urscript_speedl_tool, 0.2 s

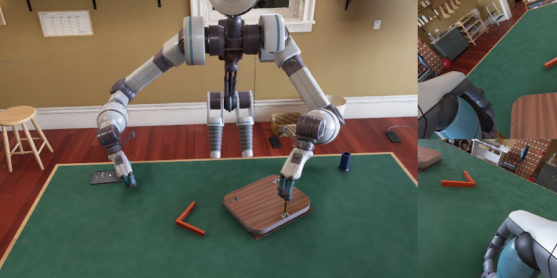R -372 1023 1244, 21 97 8, 26 2 -97, 0, tips 24 50 133, 28 65 135, 9 56 79. L 268 861 988, -2 100 0, 46 1 89, 23, tips 21 -36 153, 33 -79 154, 9 -79 154. Base. Camera 1795, -1 53 85, 100 3 0

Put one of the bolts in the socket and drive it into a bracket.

speedl(in_tool([0.000, 0.000, 0.000, 0.00, 0.00, 0.00]), a=5) # right
rq_move(255) # right
set_thumb([0.000, 0.000, 0.000]) # right
set_index([0.000, 0.000, 0.000]) # right
set_middle([0.000, 0.000, 0.000]) # right
speedl(in_tool([0.001, 0.000, -0.010, 0.00, 0.00, 0.00]), a=5) # left
rq_move(238) # left
set_thumb([0.000, 0.000, 0.000]) # left
set_index([0.000, 0.000, 0.000]) # left
set_middle([0.000, 0.000, 0.000]) # left
set_base([0.000, 0.000, 0.00])
